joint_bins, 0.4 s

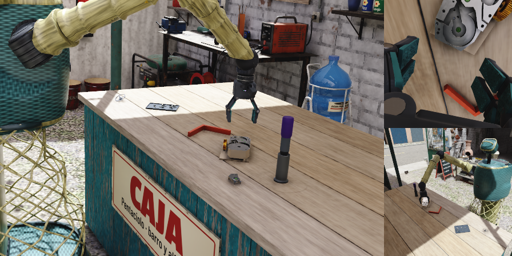R joints 124 27 28 89 -50 -53 -45, 833 -260 102, -1 0 -100, -97 24 1, 86. Torso joints 581. Base. Camera 103 -1996 643, 28 91 -30, 96 -28 6

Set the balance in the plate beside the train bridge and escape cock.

125 120 132 125 129 129 126 196 128 128 128 166
